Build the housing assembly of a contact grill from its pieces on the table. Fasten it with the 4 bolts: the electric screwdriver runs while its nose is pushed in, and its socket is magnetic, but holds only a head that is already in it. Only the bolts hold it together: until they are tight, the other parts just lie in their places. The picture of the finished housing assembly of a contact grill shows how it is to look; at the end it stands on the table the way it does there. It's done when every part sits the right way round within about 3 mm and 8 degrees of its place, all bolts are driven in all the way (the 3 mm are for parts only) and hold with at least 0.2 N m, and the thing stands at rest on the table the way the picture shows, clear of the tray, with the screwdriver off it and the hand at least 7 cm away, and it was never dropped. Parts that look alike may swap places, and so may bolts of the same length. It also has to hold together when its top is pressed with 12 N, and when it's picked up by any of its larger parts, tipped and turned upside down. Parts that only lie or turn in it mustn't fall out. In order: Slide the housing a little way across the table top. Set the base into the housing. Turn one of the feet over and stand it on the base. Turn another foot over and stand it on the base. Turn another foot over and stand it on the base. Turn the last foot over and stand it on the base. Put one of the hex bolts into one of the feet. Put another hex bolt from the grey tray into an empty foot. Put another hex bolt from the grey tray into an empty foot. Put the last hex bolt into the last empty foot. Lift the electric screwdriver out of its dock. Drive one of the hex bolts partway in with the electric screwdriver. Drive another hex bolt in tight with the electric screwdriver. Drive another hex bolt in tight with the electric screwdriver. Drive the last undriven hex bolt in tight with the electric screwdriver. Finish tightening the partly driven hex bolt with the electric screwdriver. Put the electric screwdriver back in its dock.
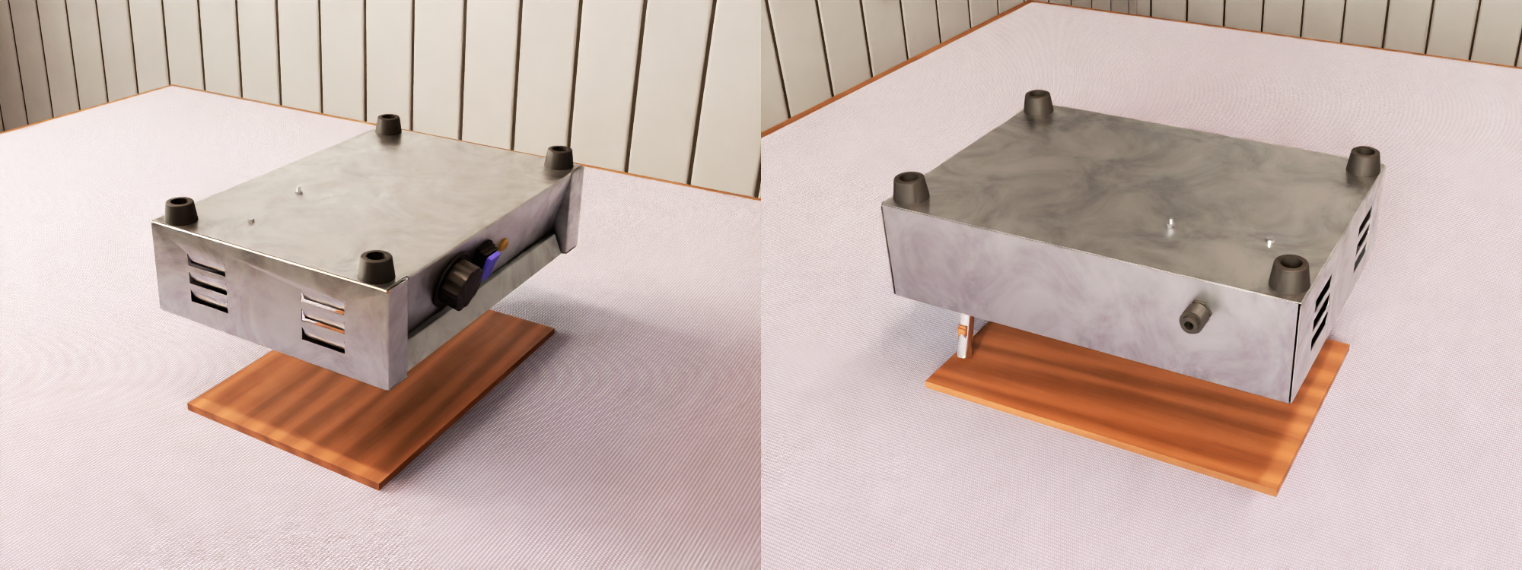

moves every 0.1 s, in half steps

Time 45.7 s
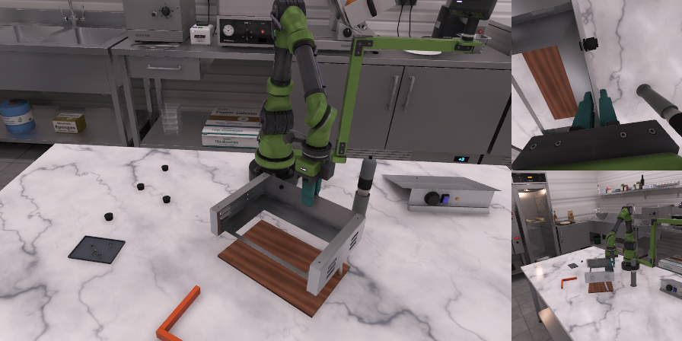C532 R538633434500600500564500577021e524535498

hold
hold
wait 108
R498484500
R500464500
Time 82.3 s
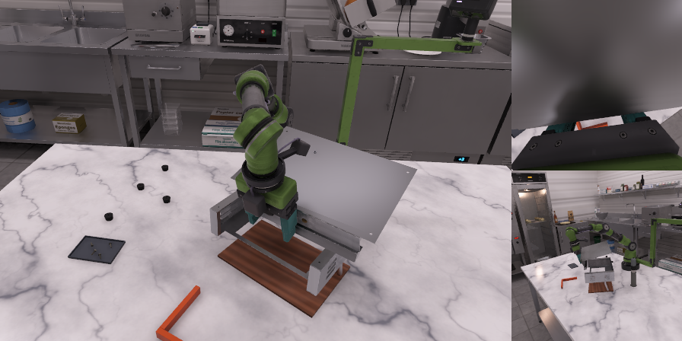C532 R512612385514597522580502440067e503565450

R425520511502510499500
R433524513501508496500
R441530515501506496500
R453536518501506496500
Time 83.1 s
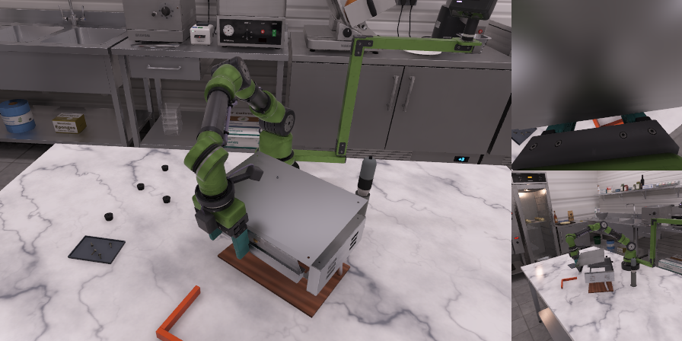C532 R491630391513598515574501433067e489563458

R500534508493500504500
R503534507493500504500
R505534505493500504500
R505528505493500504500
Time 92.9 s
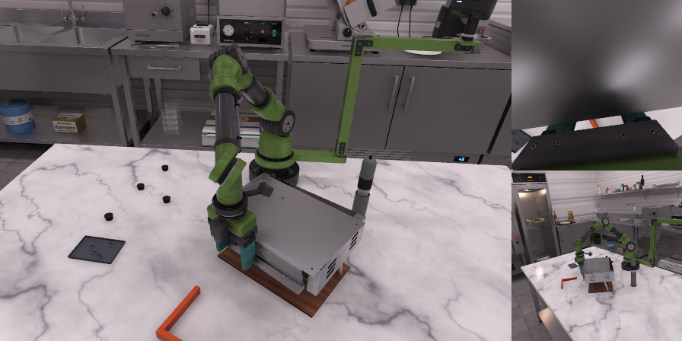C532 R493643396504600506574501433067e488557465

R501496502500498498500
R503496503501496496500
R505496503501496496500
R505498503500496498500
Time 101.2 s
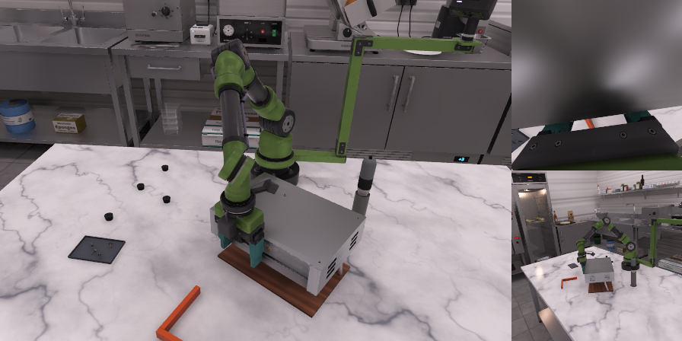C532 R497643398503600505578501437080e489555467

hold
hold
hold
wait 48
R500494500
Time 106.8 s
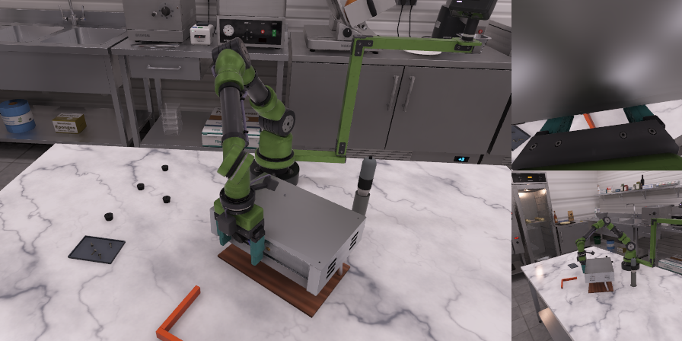C532 R497641398504600505578500437080e489555467

R501516502e489510495
R502512500
hold
hold
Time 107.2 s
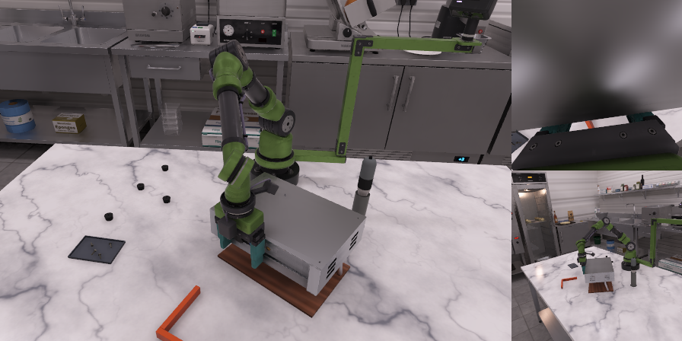C532 R497644399504600505577500437080e488556467

R500500500502500499460
R500500500502500499460
R500500500500500500460
hold
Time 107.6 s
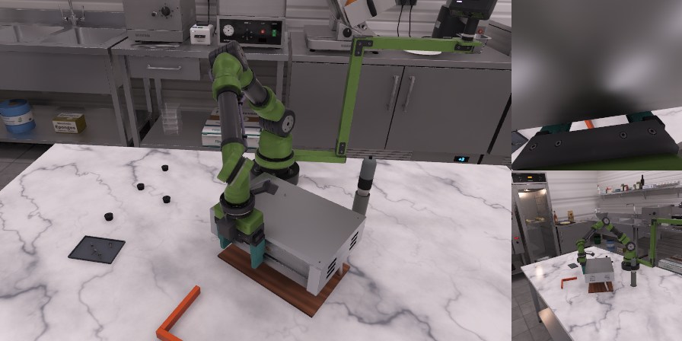C532 R497644399504600506577500437073e488556467

R500500500500500500460
R502500500500500500490
R502500500500500500490
R502500500500500500490
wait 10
R500496500
R500492500
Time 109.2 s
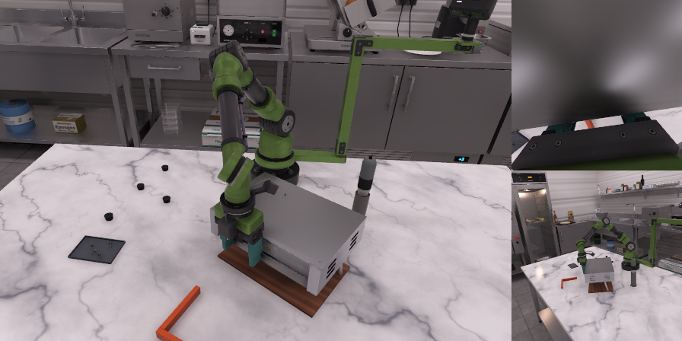C532 R497644399504600506577501437067e488556467

R500490498
R500488500
R502490500
R502490500
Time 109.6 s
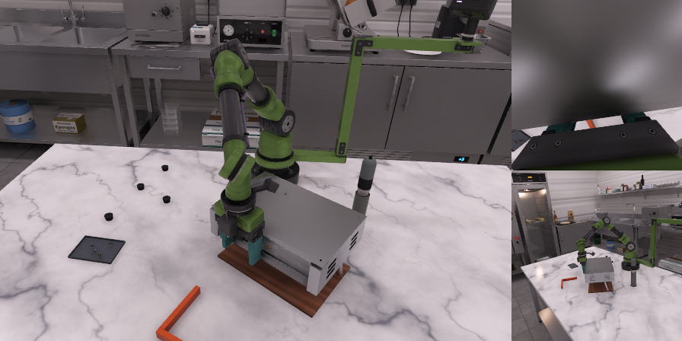C532 R497642399503600505577501437067e488555467

hold
hold
hold
hold
R502496499501500496500
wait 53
R500498500
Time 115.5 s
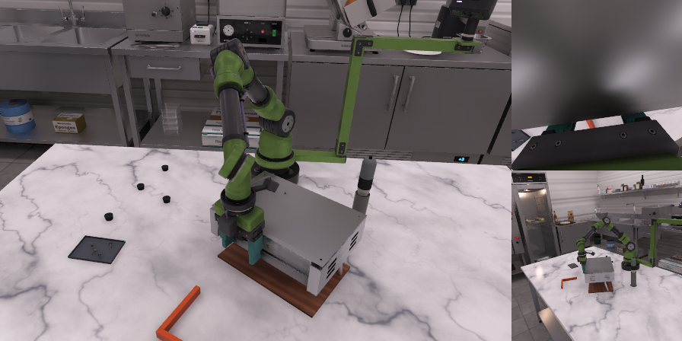C532 R497642399503600505578501437067e488555467

R499500498
R497502497503500497500
hold
R500500500
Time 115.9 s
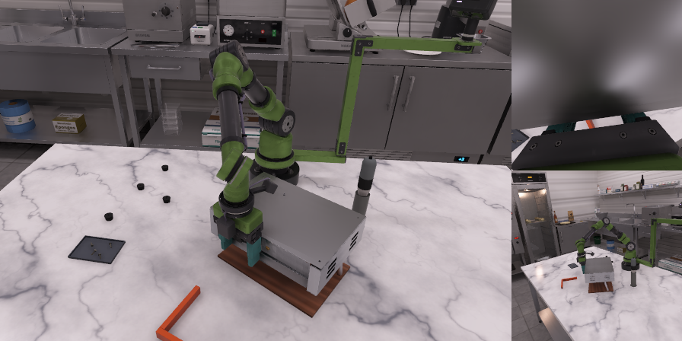C532 R496643398504600505578501437067e488556467

R501500502503500497500
R501500502
hold
hold
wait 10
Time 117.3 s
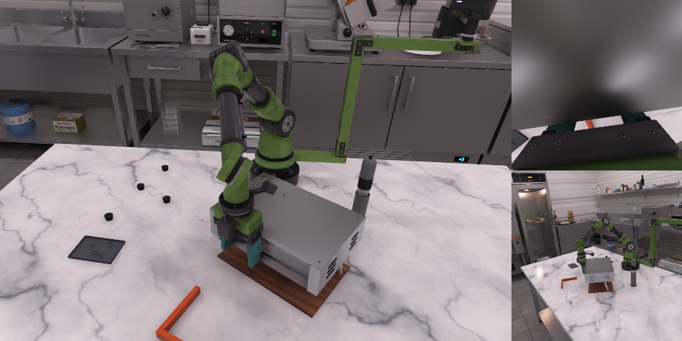C532 R496643398504600506578501437067e488556466

R500500500500500500514
R500500500500500500513
hold
hold
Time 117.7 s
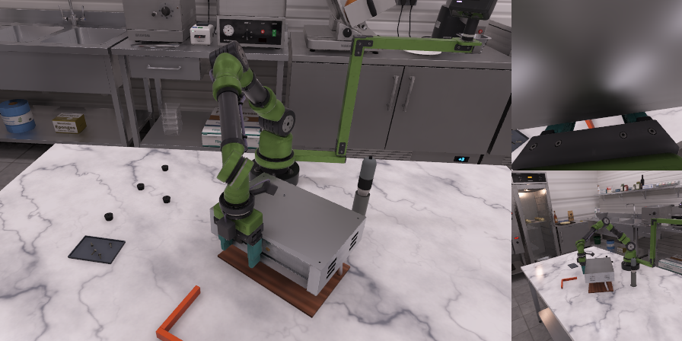C532 R496644398504600506578501437076e488556466

hold
hold
hold
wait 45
R500494500
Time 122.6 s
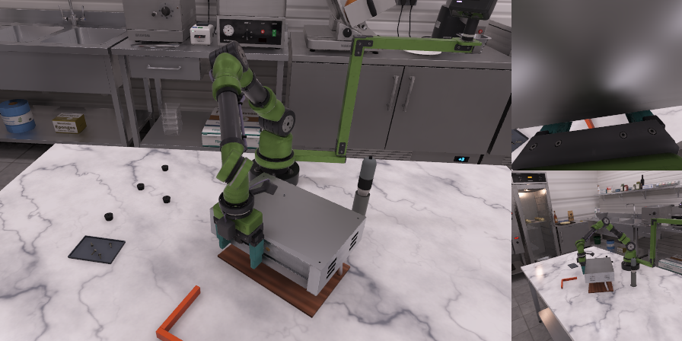C532 R496643398504600506578501437080e488556466

R499484498
R499484498
R501500502
R503510503
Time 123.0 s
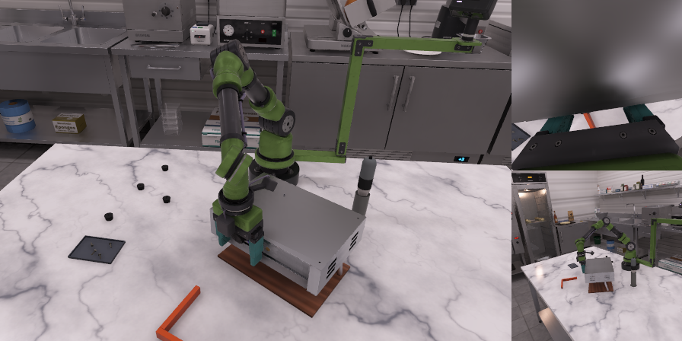C532 R496642398504600506578501437080e488556467

R501512502
R500508500
R500504500
R500502500
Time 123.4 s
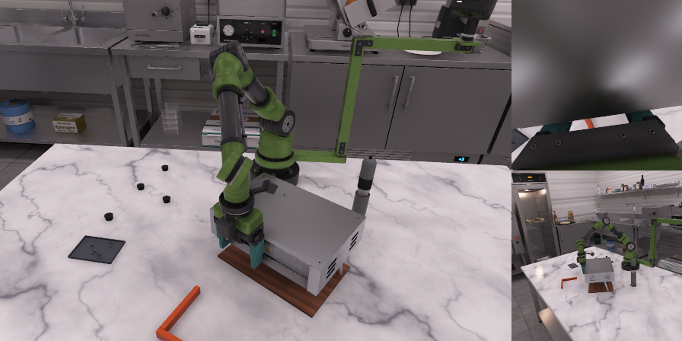C532 R496643398504600506578501437080e488556466

R500500500498500500460
R500500500498500500460
R500500500500500500460
R500500500500500500460
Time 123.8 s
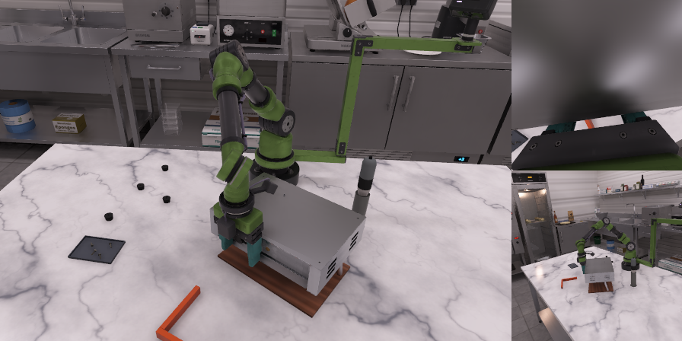C532 R496643398504600505578500437067e488556467

R500500500500500500490
R500500500500500500490
R500500500500500500490
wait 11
R500498500
R502494500
R502492500
R502490500
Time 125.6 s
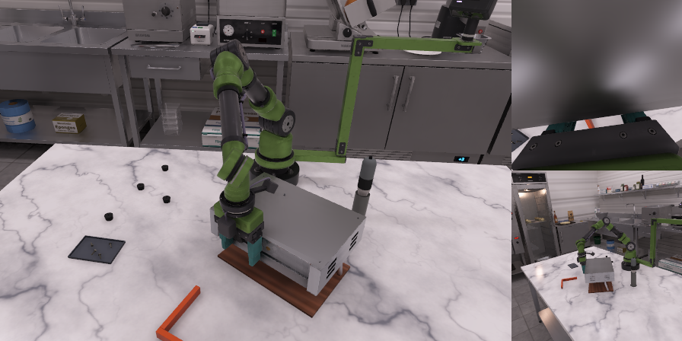C532 R497643399504600505578501437067e488556467

R500492500
hold
R500492500
R500492500503500497500
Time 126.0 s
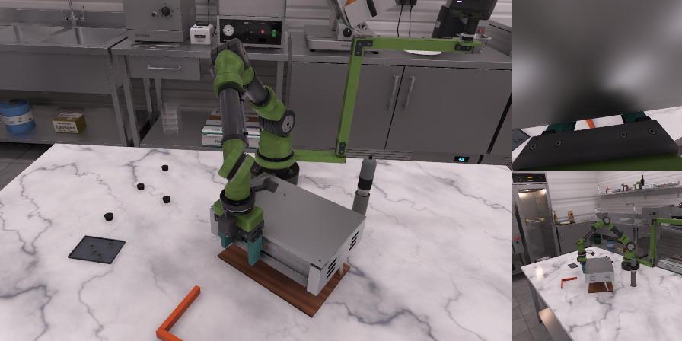C532 R496642398503600505578501437067e489555467

hold
hold
R502496500
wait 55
R498498500503500497500
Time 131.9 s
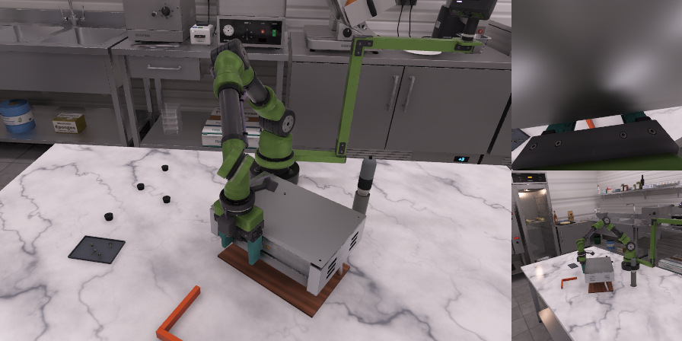C532 R496642398504600506578501437067e488555467

R496502499
R500502500
R503500503
hold
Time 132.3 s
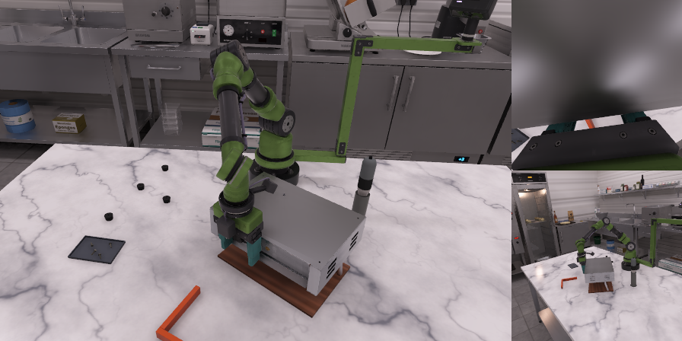C532 R496643399504600506578501437067e488556467

hold
hold
R500498500
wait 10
R502496500
R503496503
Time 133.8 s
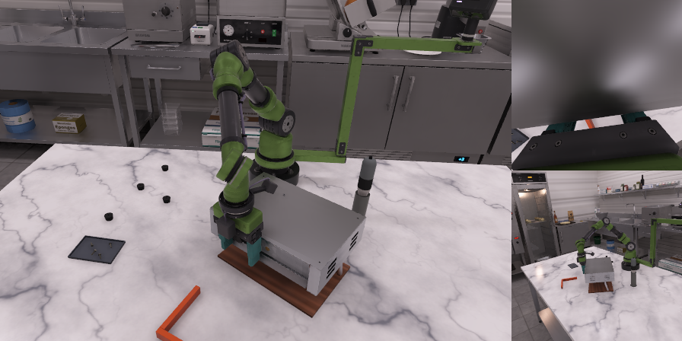C532 R496643398504600506578501437067e488556467

hold
hold
hold
R500496500
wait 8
R502500500500500500514
R502500500500500500513
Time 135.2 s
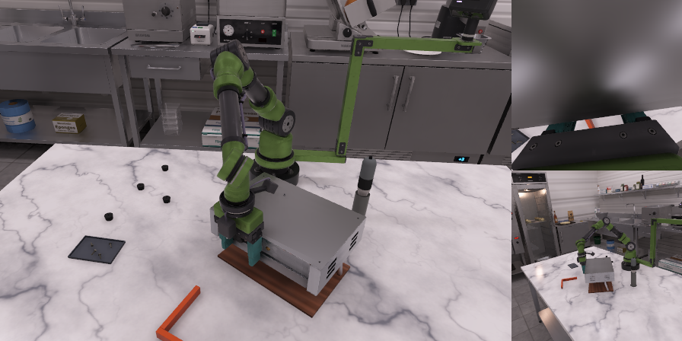C532 R497643399503600506578501437067e488556467

hold
hold
hold
hold
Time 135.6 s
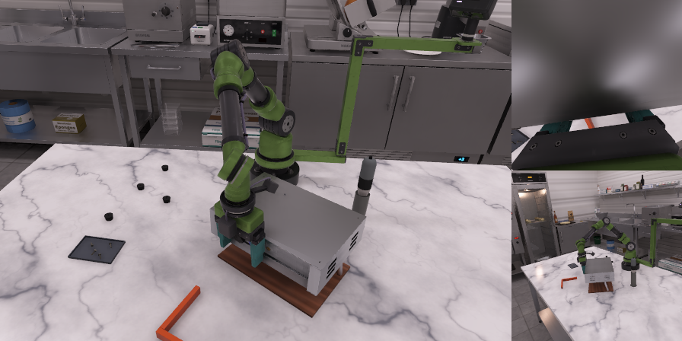C532 R497643399504600506578501437080e488556467

hold
hold
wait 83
R497488497
R494470492
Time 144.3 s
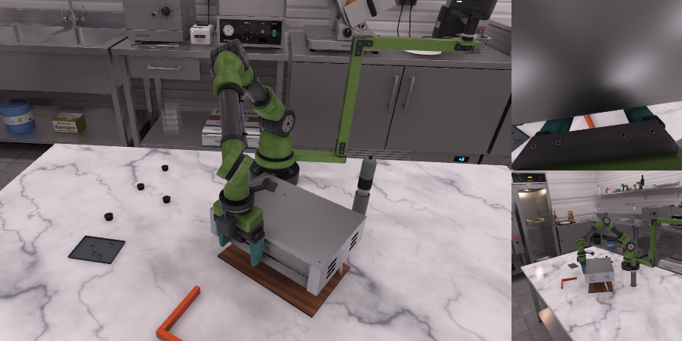C532 R496641398504600506578501437080e488555467

R490452489
R487440485
R481434483502502500500
R471432485501508502500
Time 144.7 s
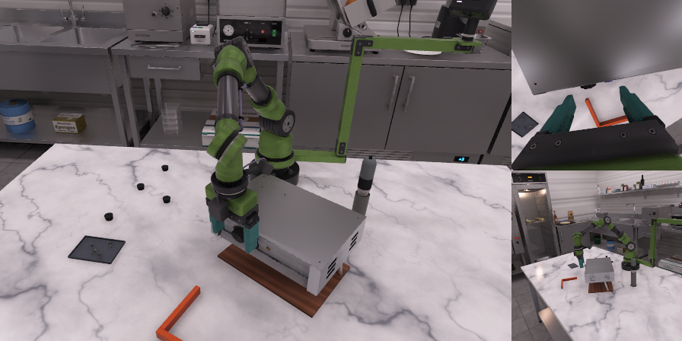C532 R493627395504600507577501436080e491554467

R446460496502520509500e496502499
R422498509505534515460
R410524518506544518500
R408534524506546520500
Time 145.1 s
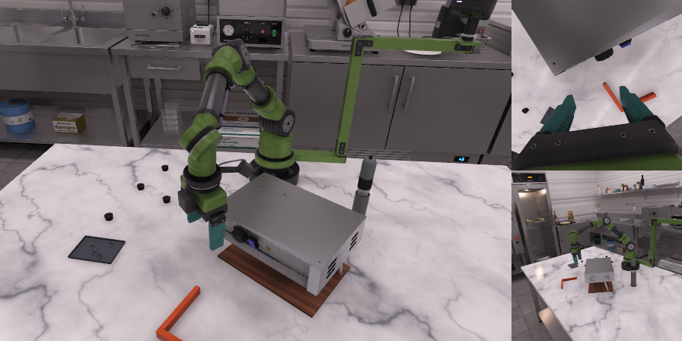C532 R475627397495599510556511418080e489555467

R409540528505546522500
R410542533505546522500
R411540537503544523500e479512501
R410538541503544523500
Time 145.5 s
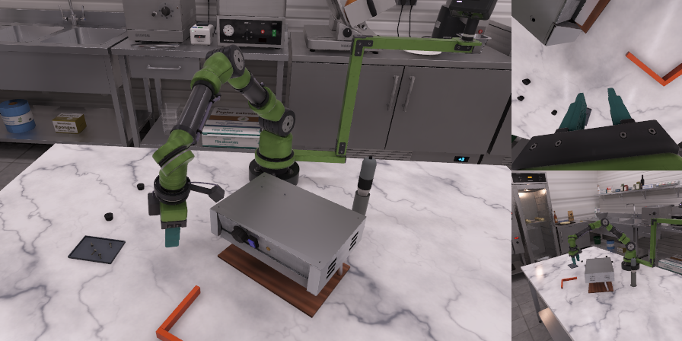C532 R455636405483597517521521405040e486557467

R413534546503544523500
R415530550503542523500
R418530555502540525500
R421528560502540525500
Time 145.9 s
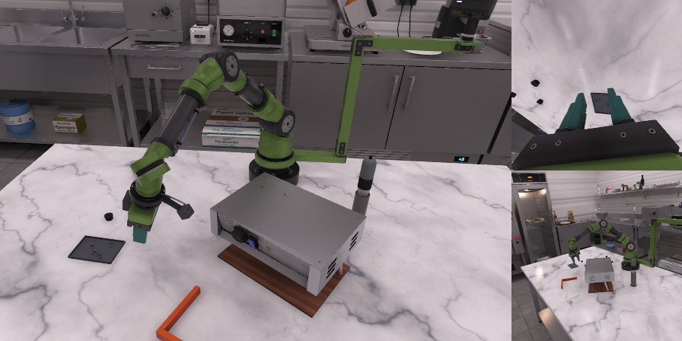C532 R437643416472592527485524404040e482560466

R420526563500540525500
R419522567500540527500e478512507
R424520571502538527500
R428516572502538527500
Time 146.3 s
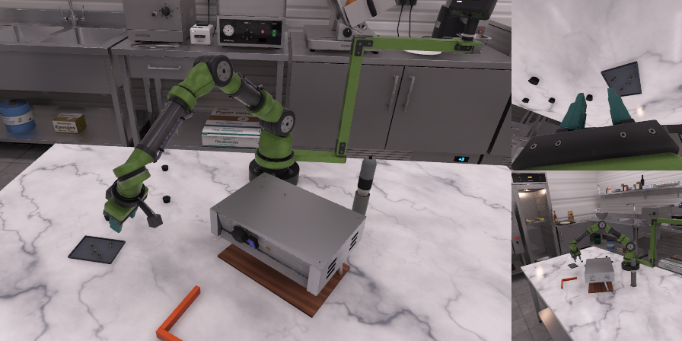C532 R419648432464586537453518414040e478562468

R431514574500536529500
R435516577500536529500
R442518575500532527500
R447522568500528525500e478516505
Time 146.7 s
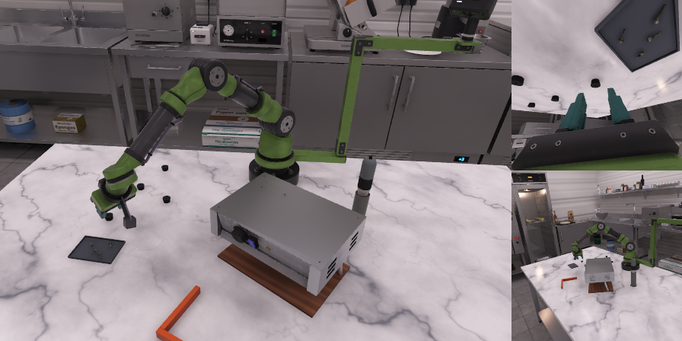C532 R405652448458577548430505429040e475565468

R462528549500520518500
R480534524500510510500
R494526509501504504500
hold
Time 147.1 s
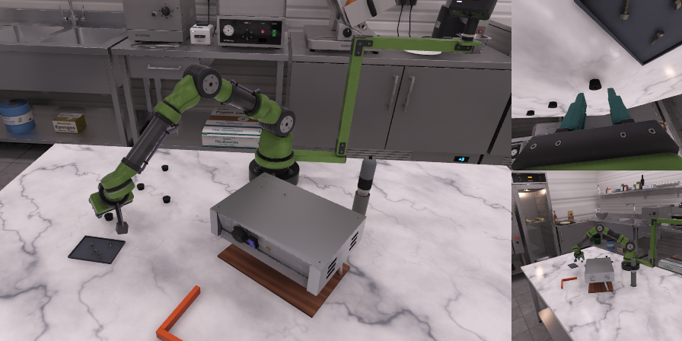C532 R401658454457574551424500435040e471569468

hold
R500500500
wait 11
R500504500
R500516500
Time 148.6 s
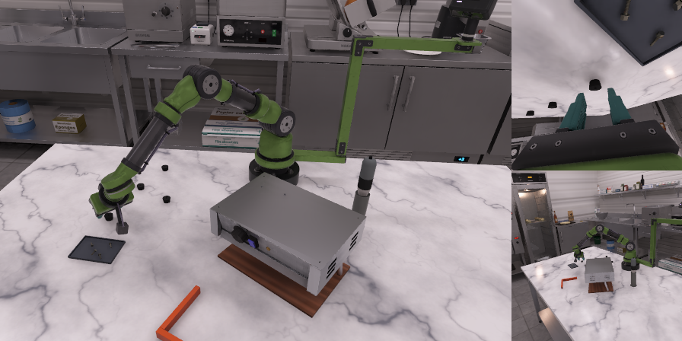C532 R401658454456574551424500435040e471569468

R500524502
R500524502
R500518500
R500508500
